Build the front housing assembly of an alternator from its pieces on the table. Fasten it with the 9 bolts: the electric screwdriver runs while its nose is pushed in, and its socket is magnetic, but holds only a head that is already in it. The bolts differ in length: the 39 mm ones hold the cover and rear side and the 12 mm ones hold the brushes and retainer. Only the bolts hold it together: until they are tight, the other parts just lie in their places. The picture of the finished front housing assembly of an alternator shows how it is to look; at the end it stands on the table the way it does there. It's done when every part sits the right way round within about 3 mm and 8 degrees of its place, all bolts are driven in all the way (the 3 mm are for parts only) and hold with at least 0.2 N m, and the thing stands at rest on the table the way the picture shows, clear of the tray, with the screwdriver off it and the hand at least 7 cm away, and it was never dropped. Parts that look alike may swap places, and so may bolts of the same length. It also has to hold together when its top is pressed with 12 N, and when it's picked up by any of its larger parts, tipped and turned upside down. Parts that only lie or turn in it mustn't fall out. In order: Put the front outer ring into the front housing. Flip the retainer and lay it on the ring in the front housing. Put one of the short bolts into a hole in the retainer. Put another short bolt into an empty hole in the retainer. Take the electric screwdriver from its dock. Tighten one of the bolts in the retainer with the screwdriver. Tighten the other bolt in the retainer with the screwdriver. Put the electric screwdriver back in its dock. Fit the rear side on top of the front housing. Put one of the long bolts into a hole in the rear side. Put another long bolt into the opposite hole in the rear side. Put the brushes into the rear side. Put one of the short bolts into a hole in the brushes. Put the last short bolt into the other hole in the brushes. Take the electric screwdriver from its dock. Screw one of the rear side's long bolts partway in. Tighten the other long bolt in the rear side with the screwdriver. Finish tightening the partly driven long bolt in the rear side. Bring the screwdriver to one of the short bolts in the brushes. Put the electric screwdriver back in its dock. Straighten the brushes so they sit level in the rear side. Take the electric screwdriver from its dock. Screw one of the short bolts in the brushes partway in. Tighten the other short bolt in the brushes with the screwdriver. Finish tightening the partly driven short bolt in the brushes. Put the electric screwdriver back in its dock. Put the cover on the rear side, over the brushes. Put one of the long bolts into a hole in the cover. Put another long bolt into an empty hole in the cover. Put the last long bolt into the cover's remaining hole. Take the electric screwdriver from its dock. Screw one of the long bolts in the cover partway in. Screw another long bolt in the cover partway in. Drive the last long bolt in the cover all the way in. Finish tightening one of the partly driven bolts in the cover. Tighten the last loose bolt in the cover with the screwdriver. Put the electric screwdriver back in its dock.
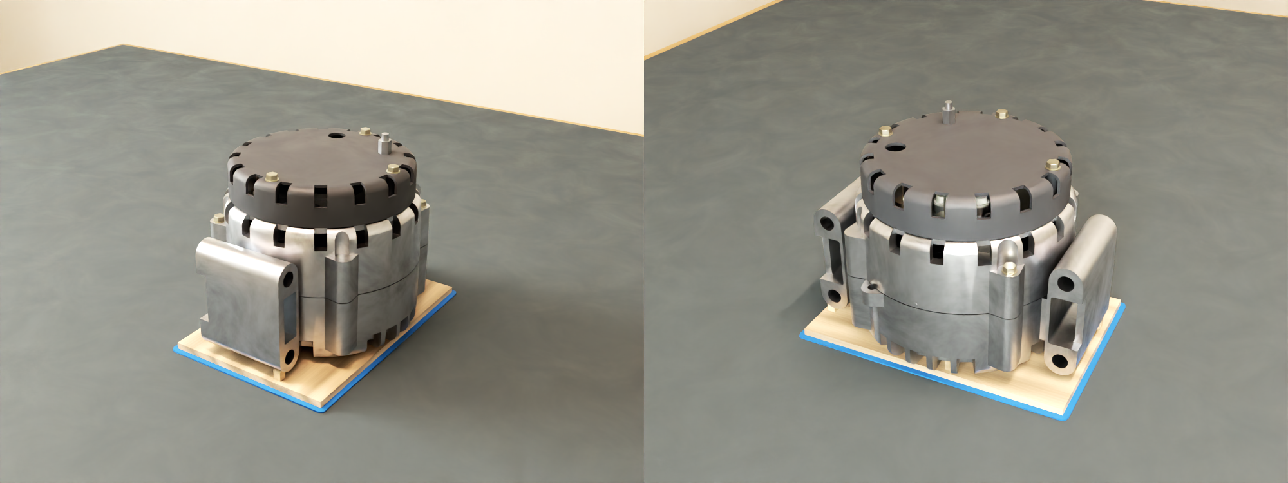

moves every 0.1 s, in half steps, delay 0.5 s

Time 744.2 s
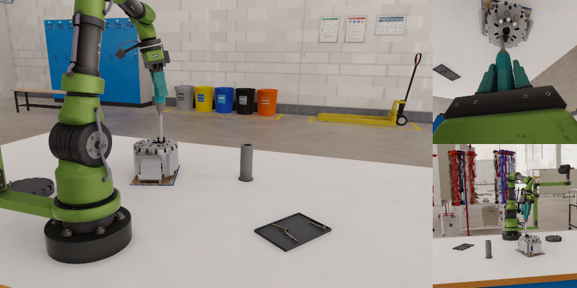C516 R461532506520598507466500594036e443468425

hold
hold
hold
hold
hold
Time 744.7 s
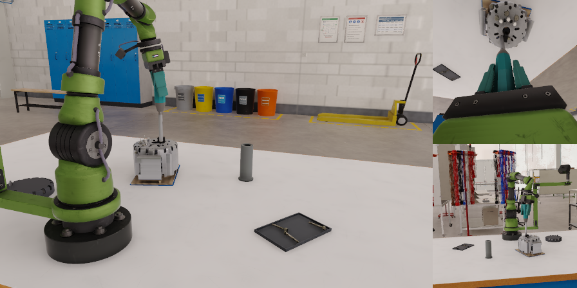C516 R461532506520598507466500594036e443468425

hold
hold
hold
hold
R500506500
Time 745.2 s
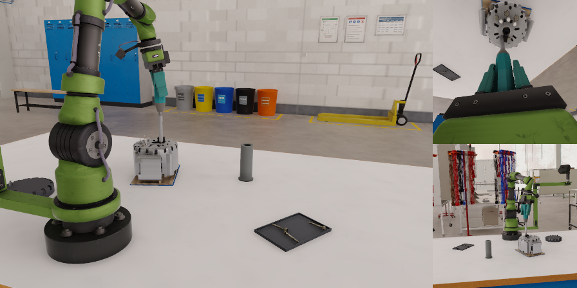C516 R461532506520598507466500594036e443468425

R500508500
hold
R500508500
R500508500
R500508500
R500508500
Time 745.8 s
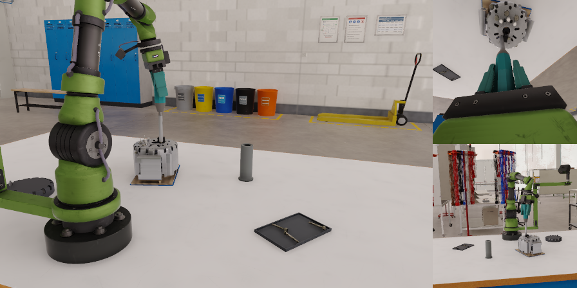C516 R461532506520598507466500594036e443468425

hold
R500508500
hold
R500508500
hold
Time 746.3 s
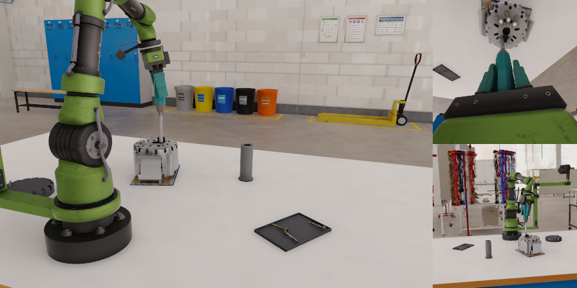C516 R461533506520598507466500594036e443468425

R500508500
hold
R500508500
R500510500500500500500
hold
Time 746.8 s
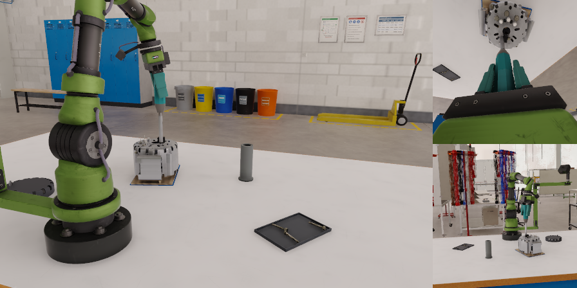C516 R461533506520598507466500594036e443468425

hold
hold
R500510500
hold
hold
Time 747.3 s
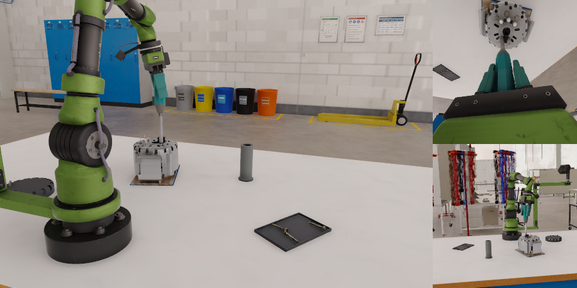C516 R461533506520598507465500594036e443468425

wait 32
R500508500
R500494498
R500476500
R501468506
R500462516
R498480526
R500496529
R500502518
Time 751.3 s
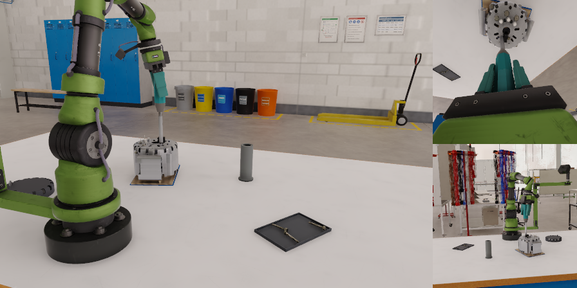C516 R461532506520598507466500594036e443468425

R500500508
hold
hold
hold
hold
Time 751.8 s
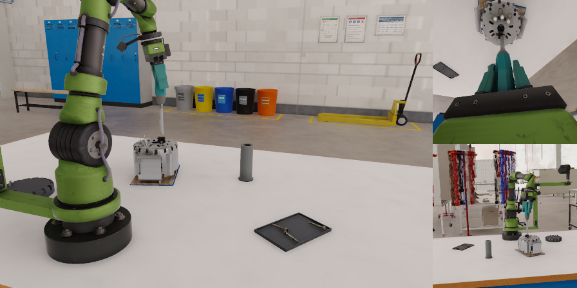C516 R461527511520598507466500594036e444469429

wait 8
R500500500
R497504503
R495510505
R497510503
R500508502
R500506500
R500504498
R500502498
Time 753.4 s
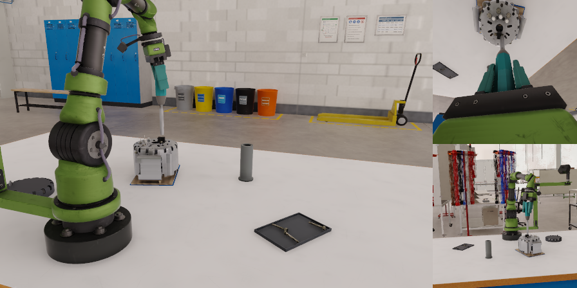C516 R461528512520598507466500594036e444469430

R500502500
R500502500
R498502500
R500504500
R500506500
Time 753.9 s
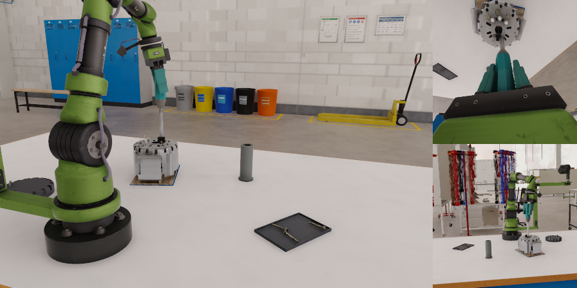C516 R460530512520598507466500594036e445469431

R502508498
R502510498
hold
hold
hold
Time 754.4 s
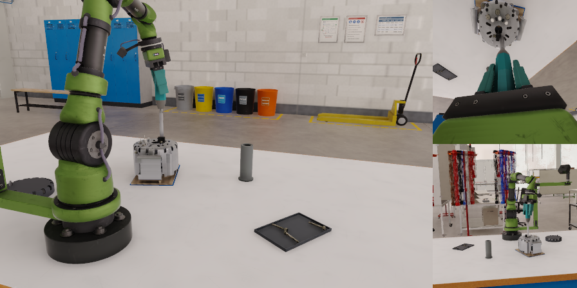C516 R460531512520598507466500594036e445469431

hold
hold
hold
hold
hold
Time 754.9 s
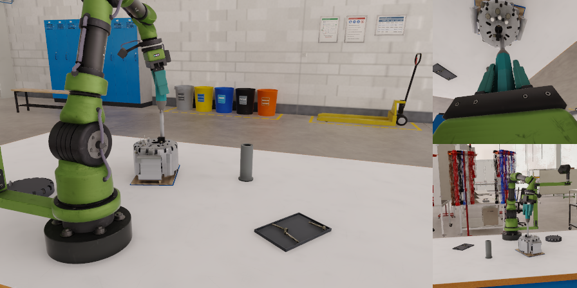C516 R461532512520598507466500594036e445469431

hold
hold
hold
hold
hold
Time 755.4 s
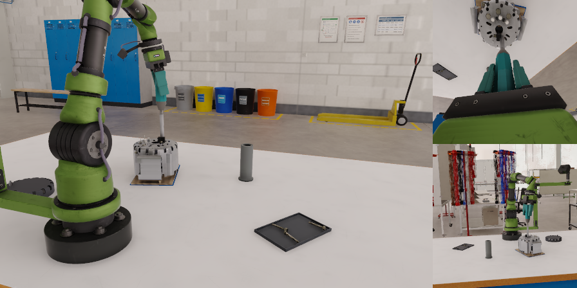C516 R461532512520598507466501594036e445469431

hold
hold
R500506500
R500508498
R500510498
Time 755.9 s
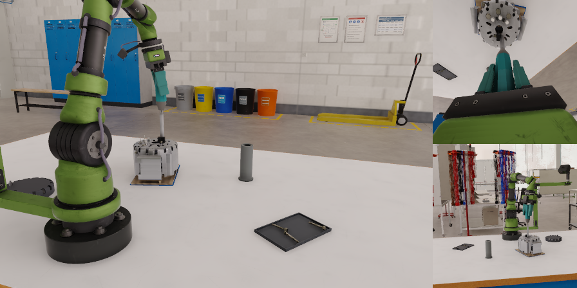C516 R461532512520598507466501594036e445469431

hold
R500510500
Re510502502
hold
hold
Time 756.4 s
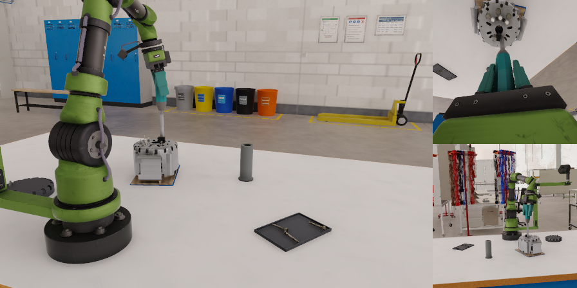C516 R461532512520598507466500594036e445469430

R500508500
R500510500
hold
hold
hold
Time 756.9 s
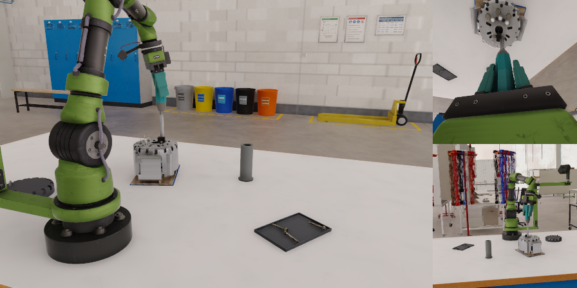C516 R461533512520598507466500594036e446469430

R500510500
hold
hold
R500510498
hold
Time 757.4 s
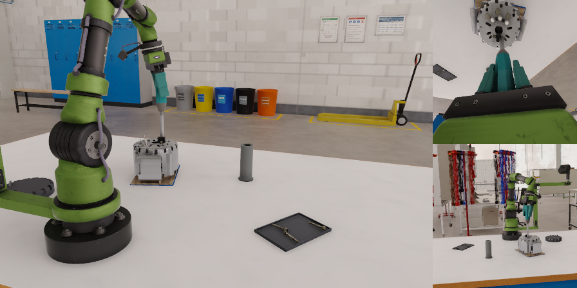C516 R461533512520598507466500594036e446469430

hold
hold
hold
hold
hold
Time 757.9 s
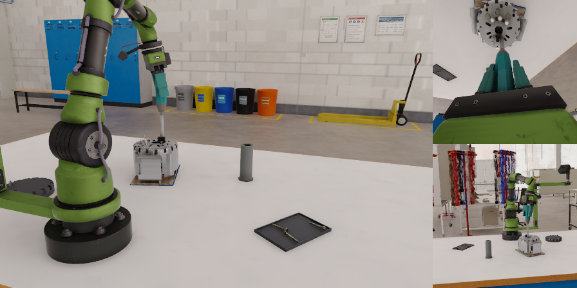C516 R461533512520598507465500594036e446469430

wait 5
R500502498
R500482498
R500468492
R501464476
R500476465
R500496471
R500508484
R501512494
R500510500
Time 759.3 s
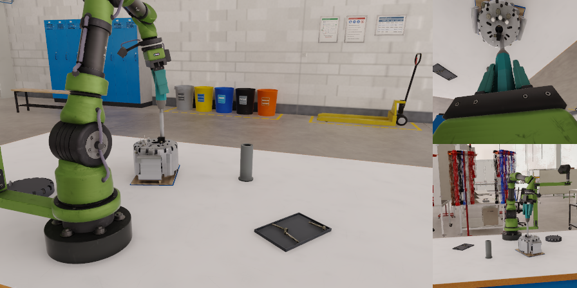C516 R461530511520598508465499594036e445469429

R500508502
R500508500
R500506500
R500506500
R500506502
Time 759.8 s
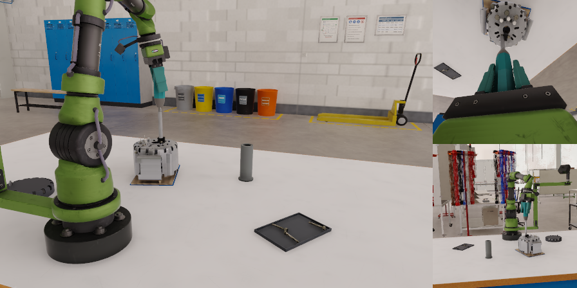C516 R461529505520598507466500594036e443468424

R500504502
R500508502
R500508500
R500506500
R500510500
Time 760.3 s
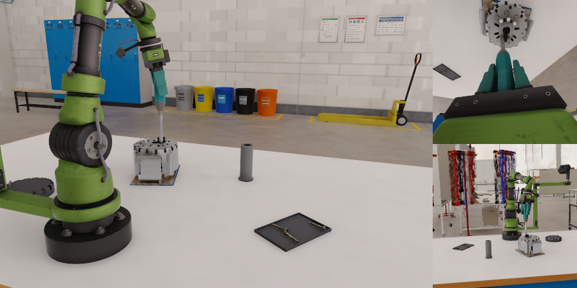C516 R461532506520598507466500594036e443468425

R500512502
R500512502
hold
hold
hold
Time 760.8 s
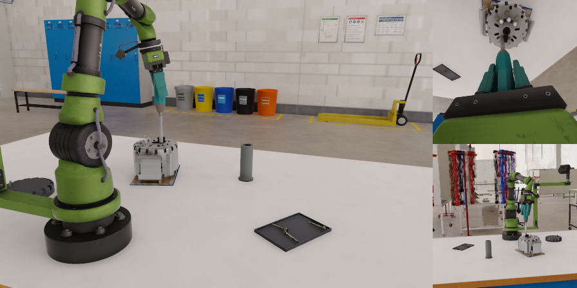C516 R461533506520598507466501594036e443468425

hold
hold
hold
hold
hold
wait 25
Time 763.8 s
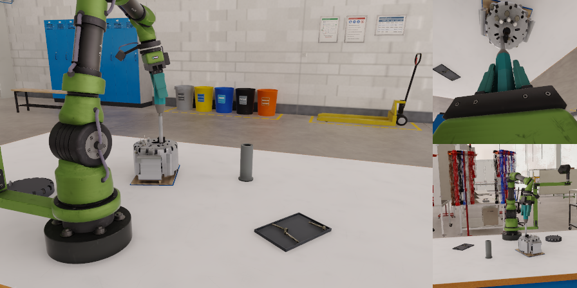C516 R461533506520598506466501594036e443468425

R500498500
R500484500
R500472500
R506458499
R531460497
R563466492500502500500
R585474489500504500500
R597480489502504500500
R601486490502504500500
R601490490
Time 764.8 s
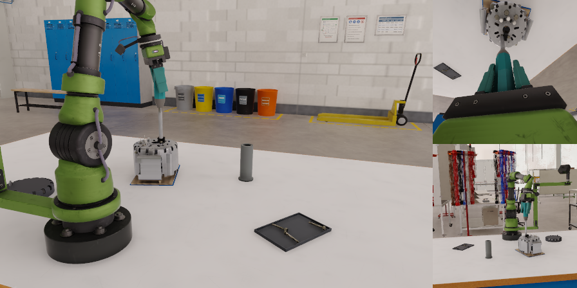C516 R461528506520598507466500594036e443468424

R603494491500504500500
R607498492
R607504490502504498500
R603512489
R599518490500502500500
